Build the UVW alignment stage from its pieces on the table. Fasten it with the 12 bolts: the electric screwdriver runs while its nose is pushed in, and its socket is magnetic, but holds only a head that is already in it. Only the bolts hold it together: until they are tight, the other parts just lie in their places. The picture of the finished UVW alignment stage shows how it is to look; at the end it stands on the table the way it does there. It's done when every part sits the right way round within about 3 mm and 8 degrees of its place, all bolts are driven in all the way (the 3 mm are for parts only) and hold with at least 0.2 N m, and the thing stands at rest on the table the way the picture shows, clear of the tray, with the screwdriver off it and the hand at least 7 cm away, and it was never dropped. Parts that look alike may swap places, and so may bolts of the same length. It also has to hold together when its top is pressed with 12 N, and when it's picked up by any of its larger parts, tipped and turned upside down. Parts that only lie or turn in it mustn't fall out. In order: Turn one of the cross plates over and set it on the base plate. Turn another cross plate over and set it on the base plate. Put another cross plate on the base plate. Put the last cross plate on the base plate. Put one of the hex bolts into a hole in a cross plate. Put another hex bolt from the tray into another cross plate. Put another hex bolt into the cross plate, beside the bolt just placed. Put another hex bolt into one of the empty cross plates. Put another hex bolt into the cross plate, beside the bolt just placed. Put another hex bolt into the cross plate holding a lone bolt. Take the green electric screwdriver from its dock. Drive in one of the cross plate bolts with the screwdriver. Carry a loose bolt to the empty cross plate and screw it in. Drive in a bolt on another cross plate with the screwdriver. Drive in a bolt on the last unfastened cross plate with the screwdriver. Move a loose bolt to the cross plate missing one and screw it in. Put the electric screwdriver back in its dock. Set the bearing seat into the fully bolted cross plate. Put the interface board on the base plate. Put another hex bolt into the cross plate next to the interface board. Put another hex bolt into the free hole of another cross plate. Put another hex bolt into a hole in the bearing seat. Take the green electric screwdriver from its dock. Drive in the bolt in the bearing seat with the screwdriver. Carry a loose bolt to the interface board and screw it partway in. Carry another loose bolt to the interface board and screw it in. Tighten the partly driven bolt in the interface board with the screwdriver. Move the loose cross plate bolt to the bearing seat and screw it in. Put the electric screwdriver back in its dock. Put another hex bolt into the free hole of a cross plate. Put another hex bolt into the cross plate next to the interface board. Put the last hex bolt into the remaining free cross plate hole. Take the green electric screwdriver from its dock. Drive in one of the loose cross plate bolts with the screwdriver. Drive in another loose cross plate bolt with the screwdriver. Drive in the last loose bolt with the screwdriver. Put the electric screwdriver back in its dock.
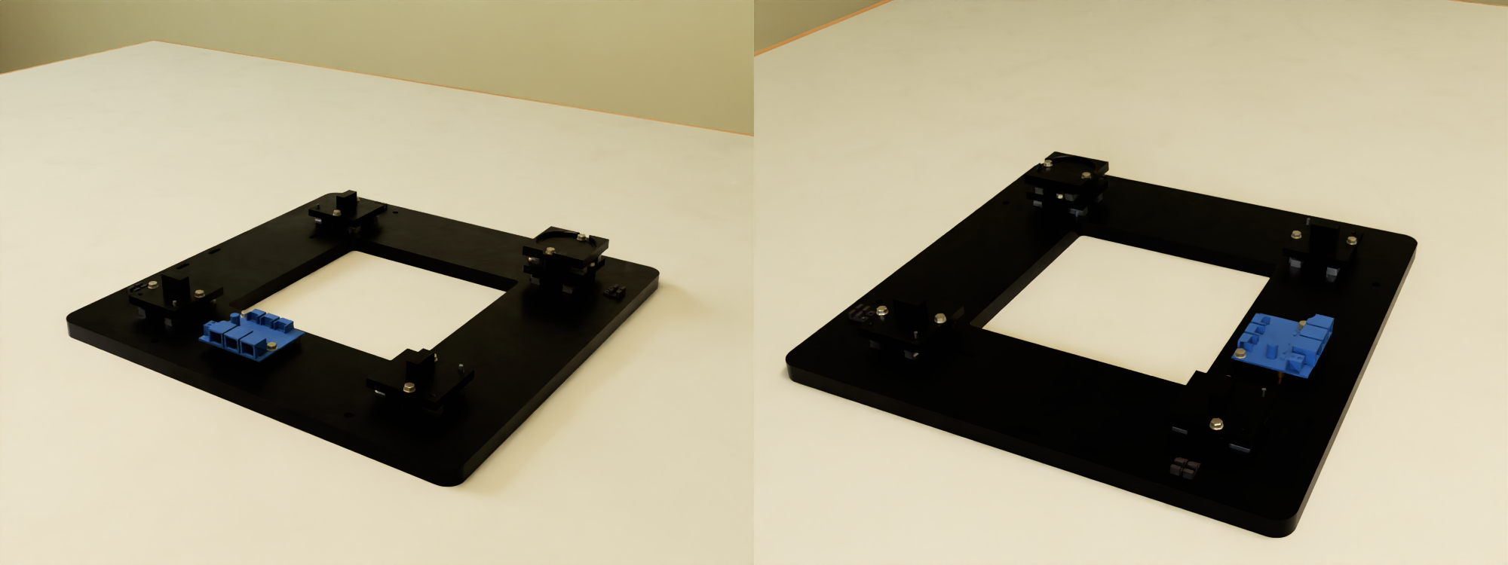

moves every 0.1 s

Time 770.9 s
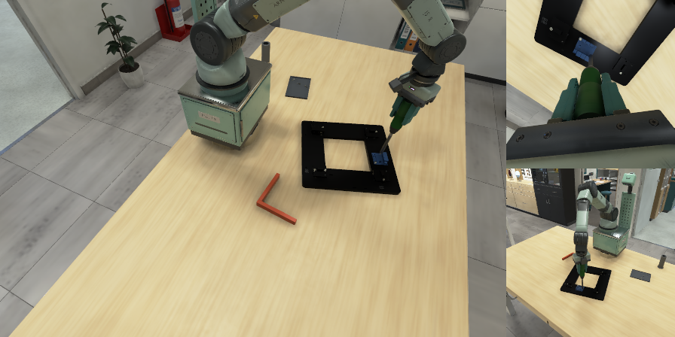C552 R609639405500600500446500584033e543534402

hold
hold
hold
hold
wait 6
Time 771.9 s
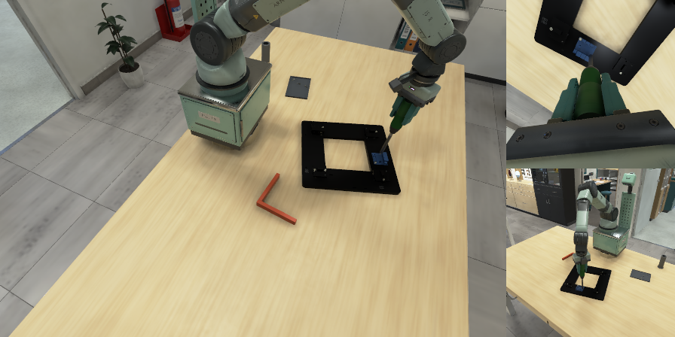C552 R609639405500600500446500584033e543534402

hold
hold
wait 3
R500500500
R500501500
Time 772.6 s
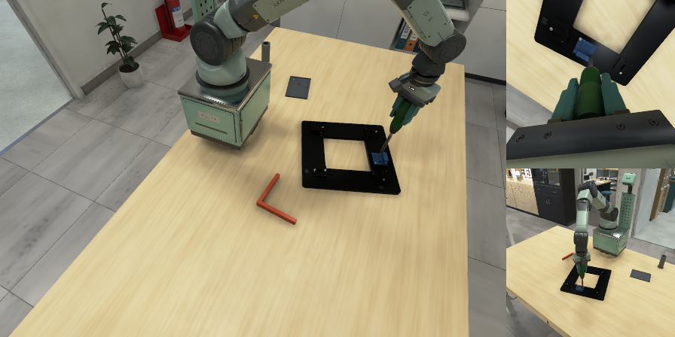C552 R609639405500600500446500584033e543534402

R500501500
R500501500
hold
hold
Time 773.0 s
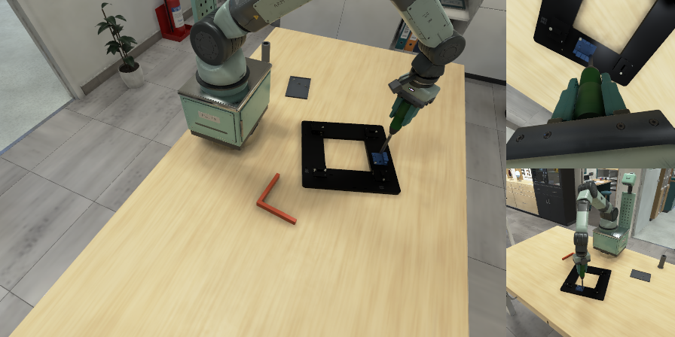C552 R609640405500600500446500584033e543534402

hold
hold
hold
hold
hold
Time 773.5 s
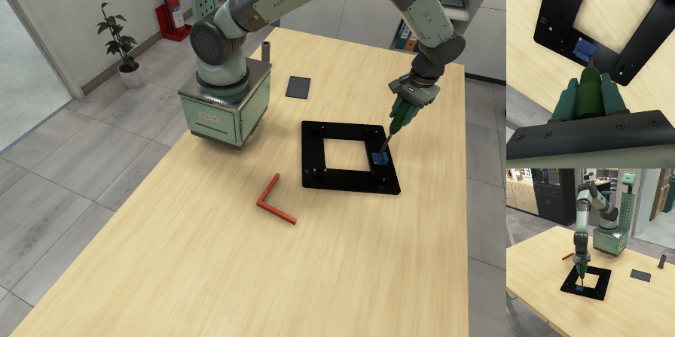C552 R609640405500600500446500584033e543534402

hold
hold
hold
hold
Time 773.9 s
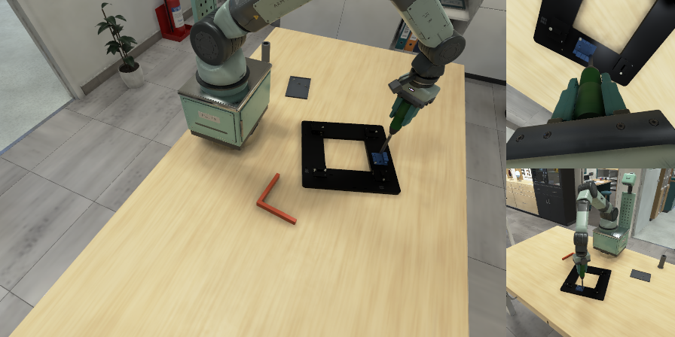C552 R609640405500600500446500584033e543534402

hold
hold
hold
hold
